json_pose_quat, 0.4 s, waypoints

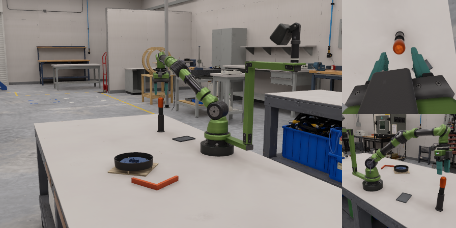R 86 -546 251, -4 -16 -99, -97 26 0, 54. Camera 932 1552 513, -39 -90 -17, -92 40 0
{"arm": {"position": [0.086, -0.546, 0.251], "rotation": [0.065, 0.607, -0.791, 0.049], "gripper": 0.054}}

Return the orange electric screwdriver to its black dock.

{"done": true}
